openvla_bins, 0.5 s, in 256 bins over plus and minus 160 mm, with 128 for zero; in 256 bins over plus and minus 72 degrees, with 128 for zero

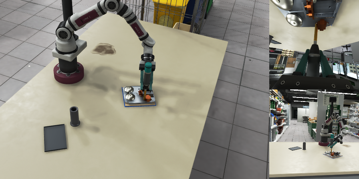R 58 -8 1480, -6 97 -25, 100 7 3, 33. Camera 1820, 7 -76 -64

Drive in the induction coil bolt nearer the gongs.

129 130 130 128 128 128 0
